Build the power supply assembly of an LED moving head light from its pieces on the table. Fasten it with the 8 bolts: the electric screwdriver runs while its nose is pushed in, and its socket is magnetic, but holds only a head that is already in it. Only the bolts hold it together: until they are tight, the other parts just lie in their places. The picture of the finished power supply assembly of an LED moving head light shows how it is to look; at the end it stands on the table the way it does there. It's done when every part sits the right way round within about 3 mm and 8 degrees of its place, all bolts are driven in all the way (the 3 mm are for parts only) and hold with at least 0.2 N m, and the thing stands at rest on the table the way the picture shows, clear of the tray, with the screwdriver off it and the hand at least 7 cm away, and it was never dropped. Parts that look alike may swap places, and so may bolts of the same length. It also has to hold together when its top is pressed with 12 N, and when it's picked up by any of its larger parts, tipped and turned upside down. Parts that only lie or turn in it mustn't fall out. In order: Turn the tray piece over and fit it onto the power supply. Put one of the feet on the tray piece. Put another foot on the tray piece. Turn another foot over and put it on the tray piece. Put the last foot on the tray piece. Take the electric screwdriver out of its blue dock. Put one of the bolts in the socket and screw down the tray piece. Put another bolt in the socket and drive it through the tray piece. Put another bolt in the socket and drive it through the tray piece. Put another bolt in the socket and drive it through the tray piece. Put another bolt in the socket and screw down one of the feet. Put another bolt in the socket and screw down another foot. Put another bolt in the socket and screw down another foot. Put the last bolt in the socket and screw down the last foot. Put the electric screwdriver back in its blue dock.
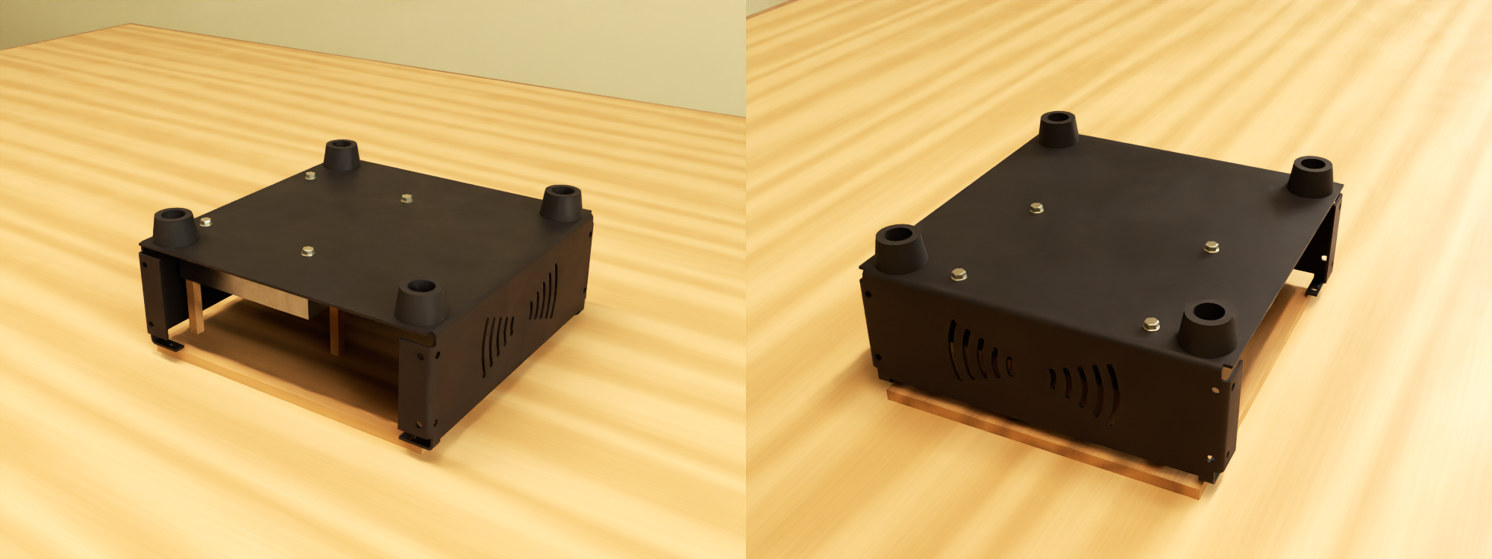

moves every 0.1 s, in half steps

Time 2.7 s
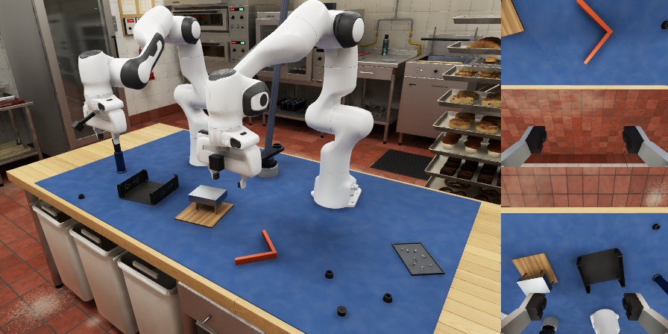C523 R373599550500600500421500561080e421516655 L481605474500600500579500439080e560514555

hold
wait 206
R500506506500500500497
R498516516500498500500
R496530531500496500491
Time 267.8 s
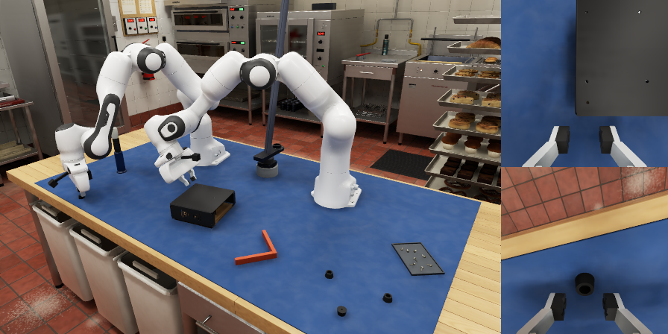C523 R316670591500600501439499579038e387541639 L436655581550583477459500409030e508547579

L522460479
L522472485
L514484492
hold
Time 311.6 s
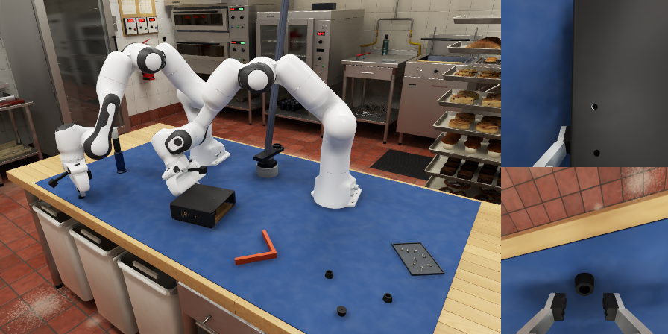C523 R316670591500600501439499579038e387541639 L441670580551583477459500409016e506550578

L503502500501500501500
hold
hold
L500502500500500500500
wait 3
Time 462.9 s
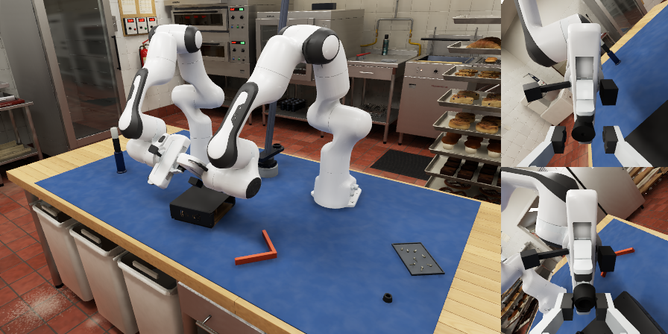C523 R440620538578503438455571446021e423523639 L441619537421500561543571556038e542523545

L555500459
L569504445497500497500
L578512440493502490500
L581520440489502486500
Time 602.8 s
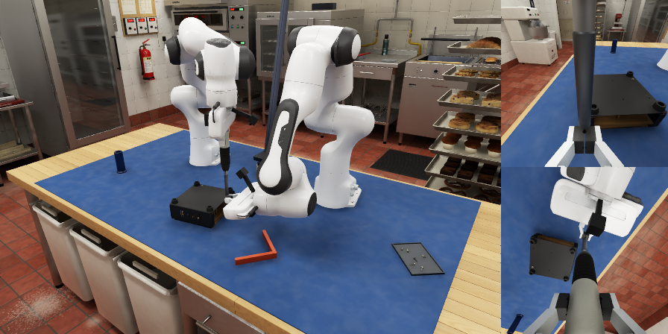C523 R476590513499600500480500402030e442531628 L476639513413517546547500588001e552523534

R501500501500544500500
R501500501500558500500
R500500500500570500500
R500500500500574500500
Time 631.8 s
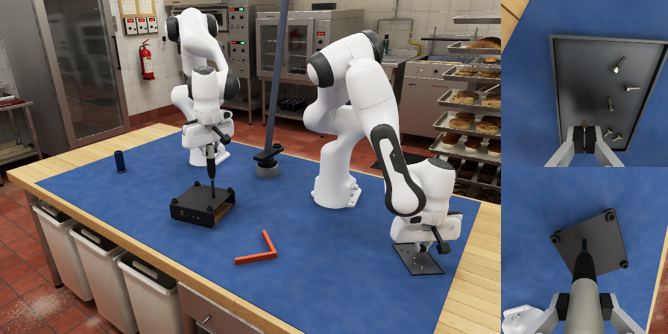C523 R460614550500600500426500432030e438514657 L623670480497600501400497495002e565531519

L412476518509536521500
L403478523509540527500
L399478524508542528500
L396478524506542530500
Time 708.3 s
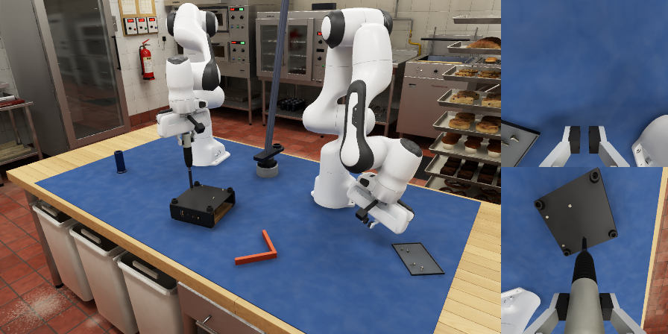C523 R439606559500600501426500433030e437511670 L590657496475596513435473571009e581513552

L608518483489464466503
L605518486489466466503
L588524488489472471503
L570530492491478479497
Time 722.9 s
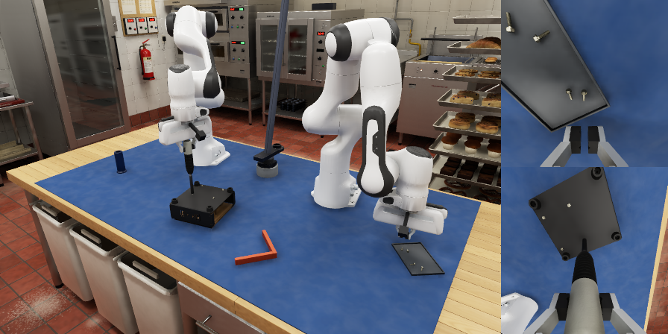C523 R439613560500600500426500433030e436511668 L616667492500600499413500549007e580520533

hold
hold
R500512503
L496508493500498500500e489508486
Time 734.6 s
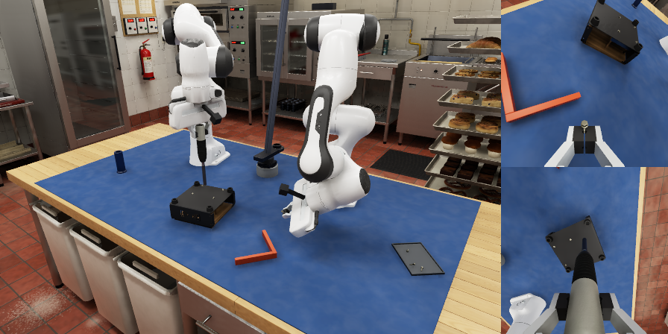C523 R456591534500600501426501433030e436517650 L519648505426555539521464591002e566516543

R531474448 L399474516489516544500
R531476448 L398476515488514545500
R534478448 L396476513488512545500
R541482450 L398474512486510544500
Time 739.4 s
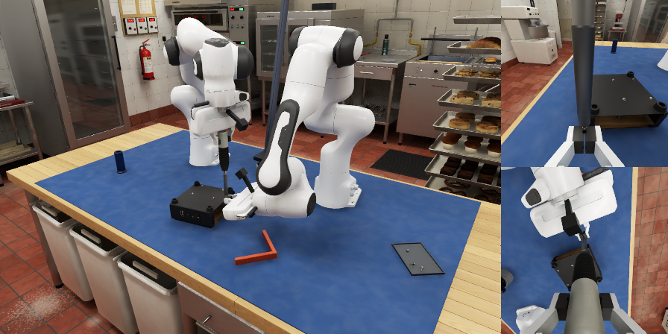C523 R476590513500600501426500433030e441532627 L475639513413517546547500588002e553524533

R500508500
R500508500500498500500 L500498500499500501500
R500506500500486500500
R500502497499472501500
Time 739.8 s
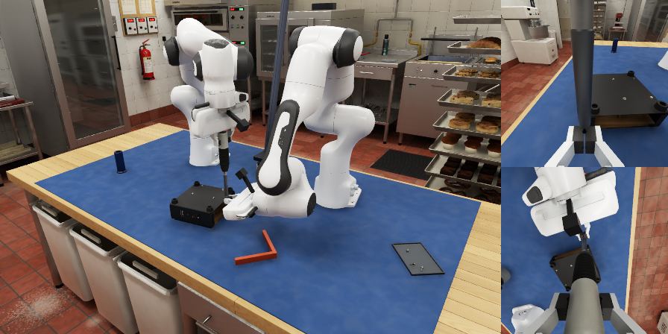C523 R476590513500600501430501428030e440532627 L475639513413517546546500589002e553524533

R501502499499464501500
R501502501500464500500 L500498500
R500502503500464500500
R498502504500464500500
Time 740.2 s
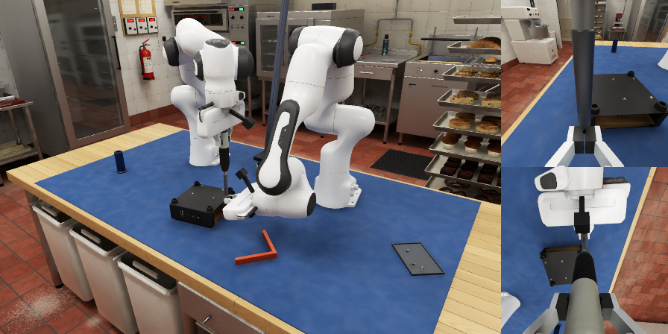C523 R476590513499600501452500412030e440532627 L475639513413517546547500588001e553524533

R496502501500466500500
R494500497500466500500
R499502496501464501500
R502500496501464501500
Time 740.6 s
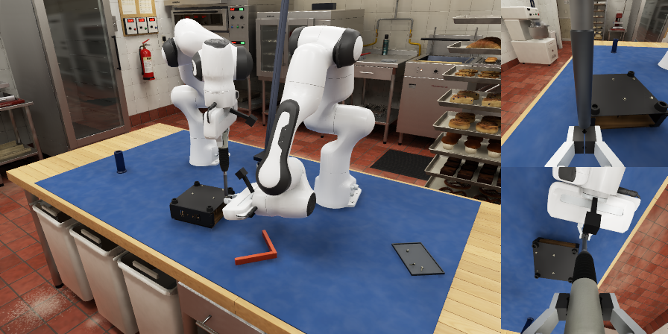C523 R475590512500600501477501403030e439532627 L475639513413517546547500589001e553524533

R504500499499466501500
R504500502499466501500
R501500504499466501500
R497500503500466500500
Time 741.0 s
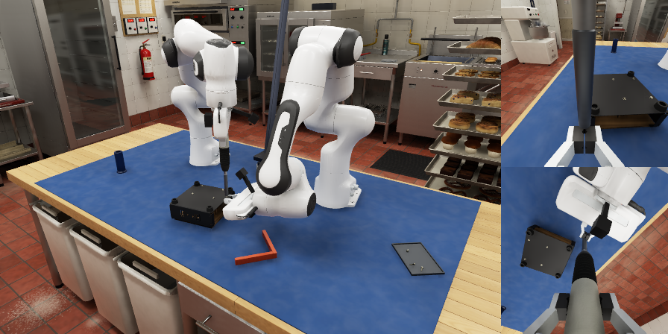C523 R476590513499600500503500400030e438532626 L475639513413517546547500588002e553524533

R496500501500464500500
R496500498500464500500
R500500497500466500500
R500500497501464501500
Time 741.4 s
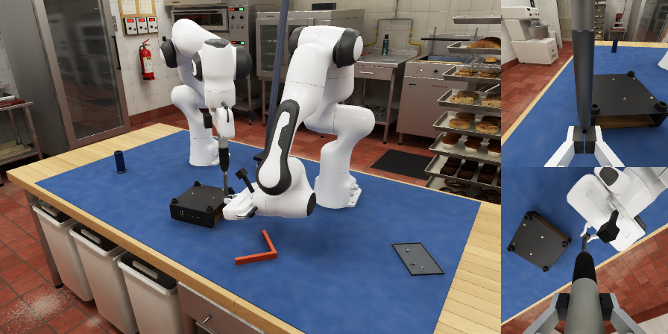C523 R475590512499600500529501404030e437532626 L475639513413517546547500589002e553524533

R501500499499450501500
R500500500500436500500
R499500499500428500500
R500500500500430500500
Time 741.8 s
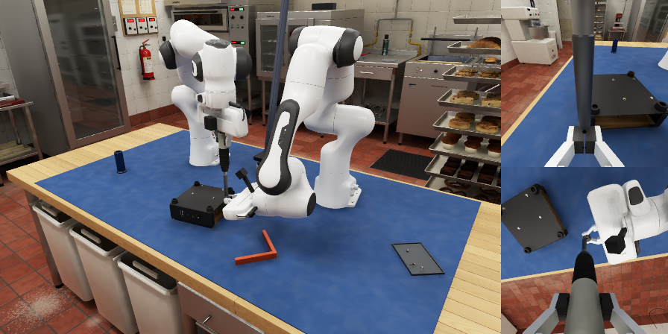C523 R476591512499600500571501429030e436533626 L475639513413517546547500589001e553524533

R500498500500454500500
hold
hold
hold
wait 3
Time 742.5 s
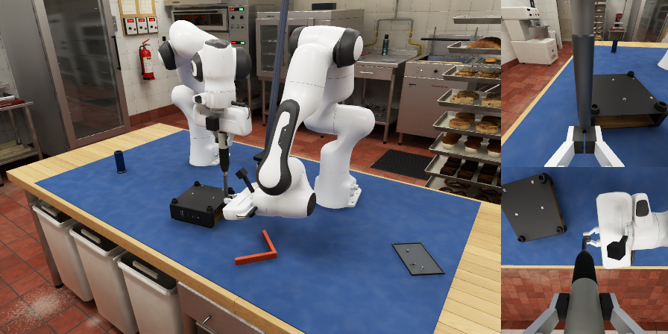C523 R476591512499600500579501439030e435533625 L475639513413517546547500588002e553524533

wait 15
L500500500500500500515
L500500500500500500511
hold
hold
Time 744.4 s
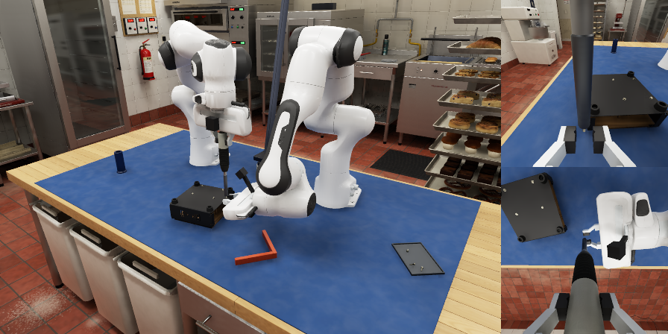C523 R476591512499600500579501439030e435533625 L475639513413517546547500588016e553524533

hold
hold
hold
R499490501
R498478504
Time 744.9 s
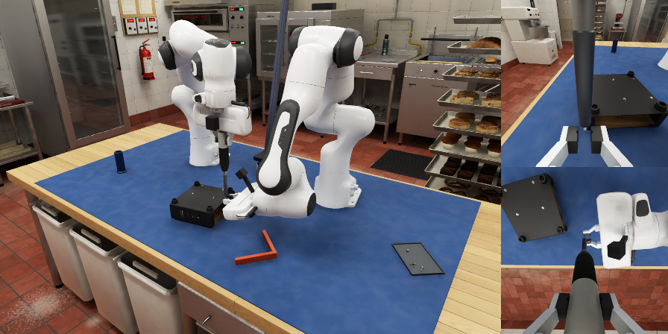C523 R475590513499600500579501439030e435533625 L475639513413517546547500588013e553524533

R491474520 L511500495
R479484539 L527500485
R466498560 L546500476502498496500
R459508575 L563502473504498490500
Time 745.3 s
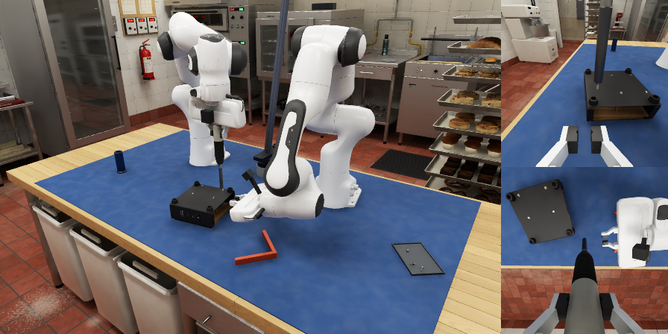C523 R470588522499600500579500439030e433526634 L482639510413518545546499589013e555523533

R456512584500500500500 L580508474509496480500
R458514587 L592514478512494469500
R458516587 L598514484514492462500
R457514585 L598514487515490458503
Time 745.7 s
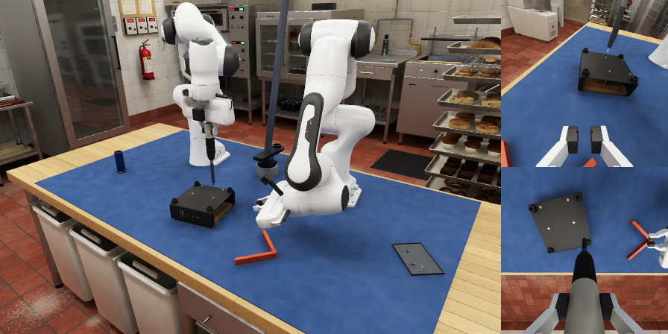C523 R461591540500600499579500439030e435515653 L502642505416533543539481590013e562520536

R456514584 L596514488517488457500
R456514584 L596516488517486457500
R454514585 L598518487514484456500
R456512587 L598520487512482458503
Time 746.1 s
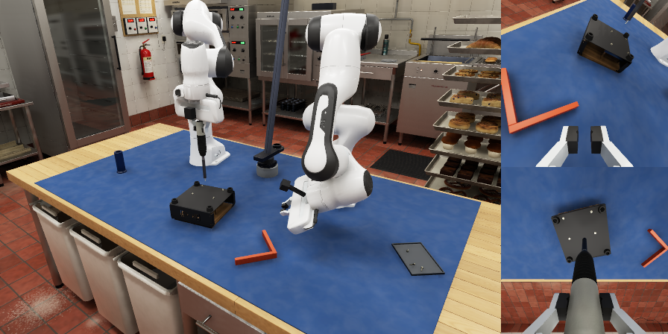C523 R452595558500600499579499439030e442511672 L523645503425553539519460590014e568516543

R456512587 L598518487511480456503
R454512585e539506582 L601518484509478458495
R462516573 L601516484509478458500
R472522555 L602516485508476459500
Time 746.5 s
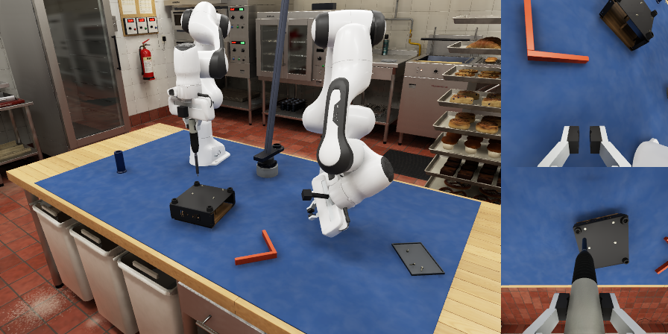C523 R443598574500600499579499439030e449512689 L544649500437570533491451587011e574513549

R482528534 L598516487507474461500
R490528515 L598518487507472461500
R497520506 L596518488505470462500
L599516488502470462500
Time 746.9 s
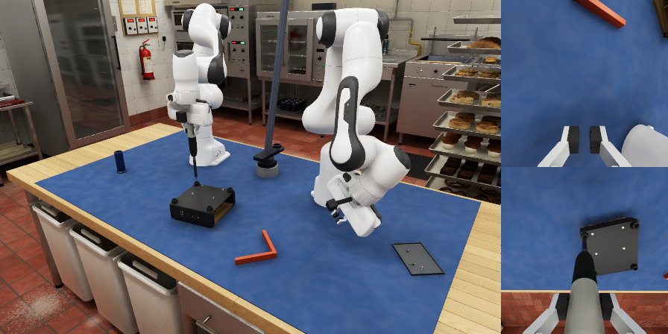C523 R441604578500600500579500439030e450512691 L565652498451584525460454579011e578512552

L599516488502470462500
L602518485501468463503
L602520485499466465500
L602518485497466465496
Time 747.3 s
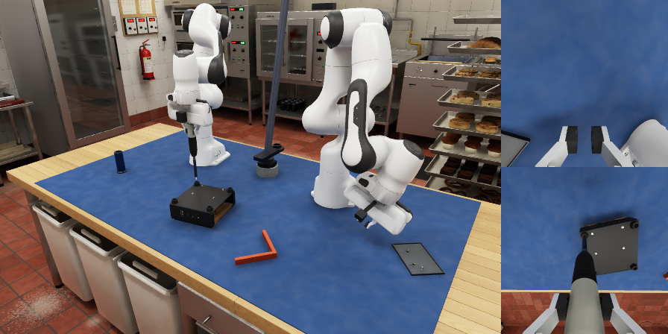C523 R441603578500600500579500439030e450512691 L586656495469594516432467565014e580513552

L602518485495466466500
L601518487494466467500
L599518485492464469500
L599516483489464469500
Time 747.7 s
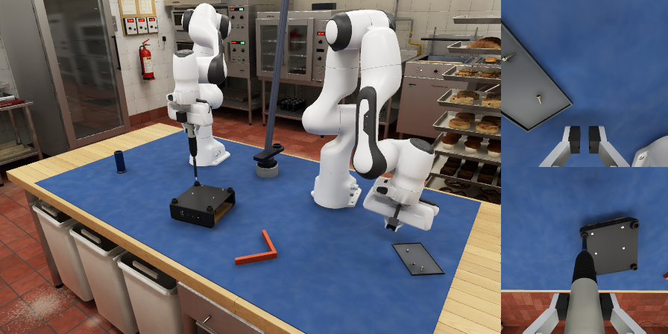C523 R441603578500600500579500439030e450512691 L607659492488599506412487546009e583514548

L585522485489468474500
L564528489491476481500
L537534495495486489500e487526437
L514534498
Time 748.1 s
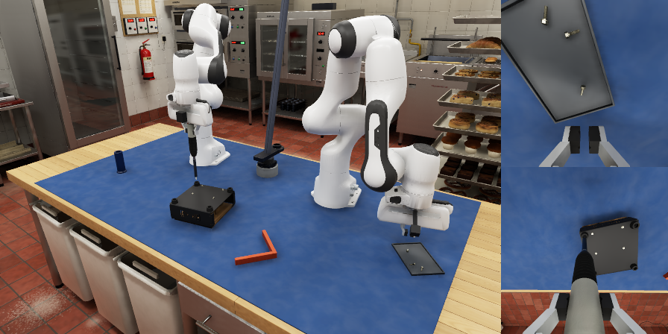C523 R441603578499600500579500439030e450512691 L619665491499600500405499532009e583518537

L503524497499500496500
L501512499
L499502499
hold
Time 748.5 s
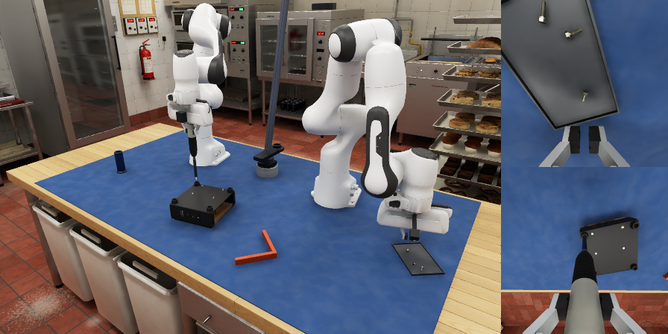C523 R441603578500600500579500439030e450512691 L619667491500600500405500532009e582520532

hold
hold
hold
hold
hold
L500500500
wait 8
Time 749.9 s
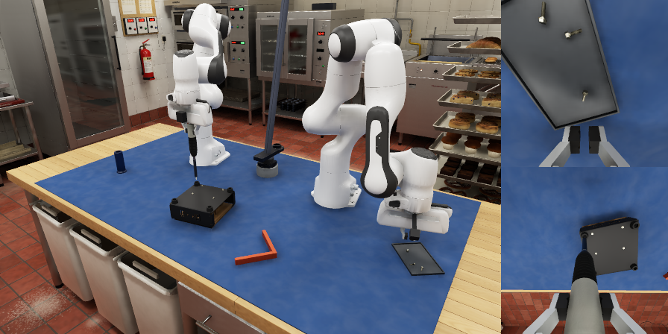C523 R441603578500600500579500439030e450512691 L619667491500600500405500532009e582520532

hold
hold
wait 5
R500500500
R501506499
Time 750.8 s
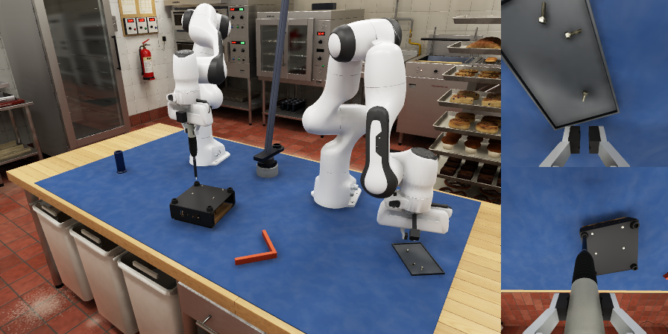C523 R441603578500600500579500439030e450512691 L619667491500600500405500532009e582520532

R501514499
R500520500
R500522500
R500518500
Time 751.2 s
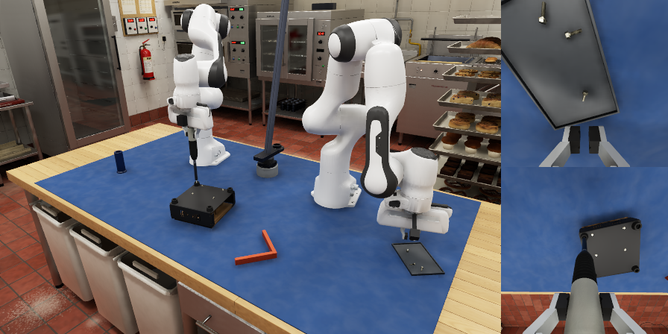C523 R441607577500600500579500439030e449512689 L619667491500600500405500532009e582520532

R500512500
R500506500
R500506500
R499504499
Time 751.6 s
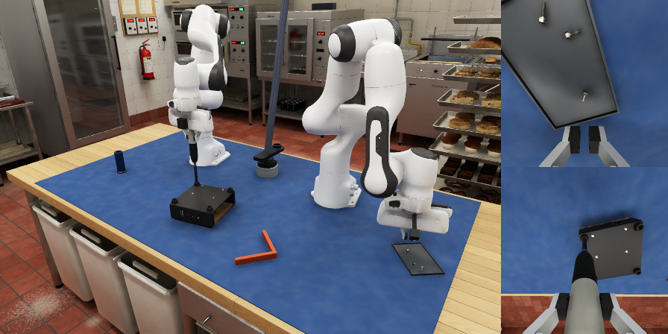C523 R441610577499600500579500439030e449512688 L619667491500600500405500532009e582520532

R499504499
R501502499
R503502500
R503500503
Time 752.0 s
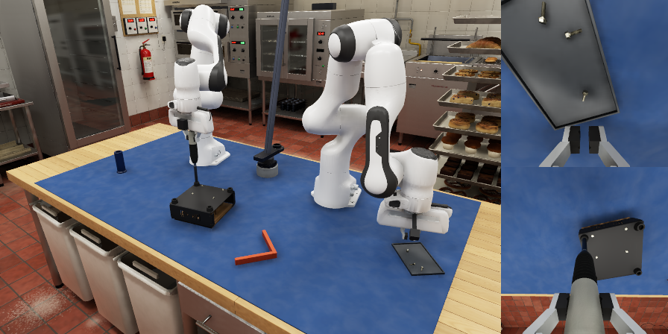C523 R441610577499600500579501439030e448512687 L619667491500600500405500532009e582520532

R500500506
R496500504
R494500500
R497500497
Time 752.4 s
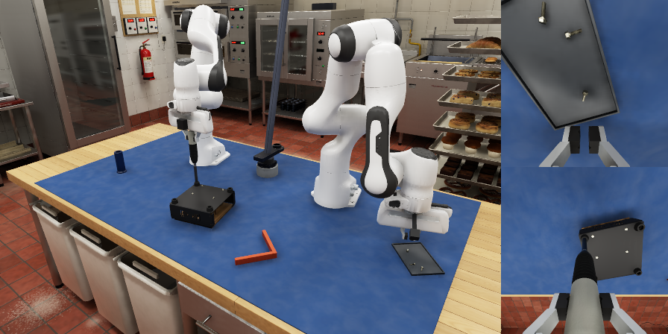C523 R441610578500600499579500439030e448512688 L619667491500600500405500532009e582520532

R500500494
R503500497
R504500499499500501500
R503500503
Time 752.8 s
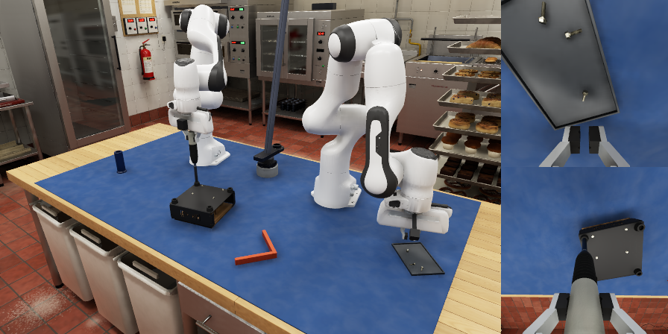C523 R441610577499600500579501439030e448512687 L619667491500600500405500532009e582520532

R501500504
R497500503
R497500500
hold
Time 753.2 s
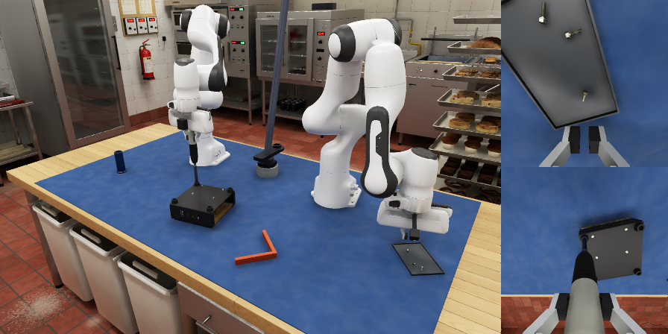C523 R441610578500600499579500439030e448512688 L619667491500600500405500532009e582520532

R501500499
hold
hold
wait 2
R500502500
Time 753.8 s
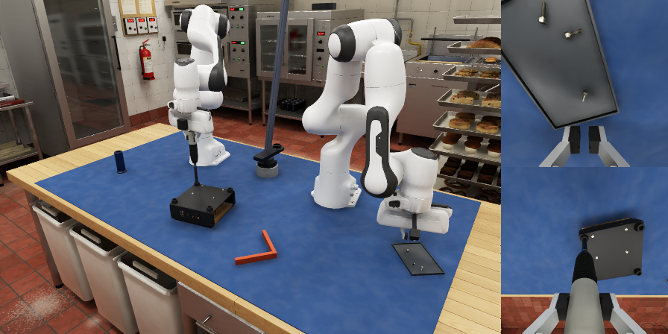C523 R441610578500600500579500439030e448512687 L619667491500600500405500532009e582520532

hold
Re441492499
hold
hold
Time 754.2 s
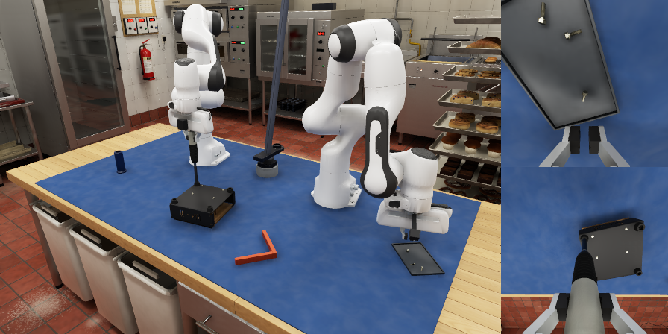C523 R441610578499600500579500439030e441511687 L619667491500600500405500532009e582520532

hold
hold
hold
hold
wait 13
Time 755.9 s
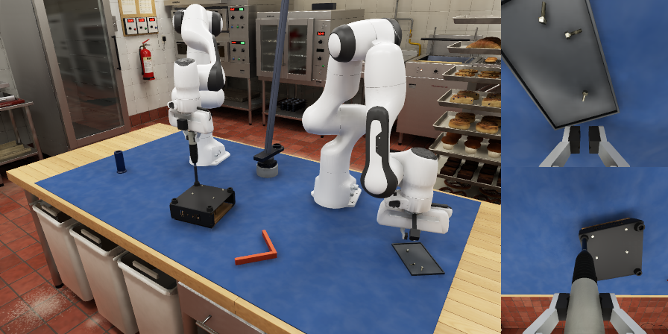C523 R441610578500600500579500439030e441511687 L619667491500600500405500532009e582520532

hold
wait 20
R500504500
R499506501
R499508501
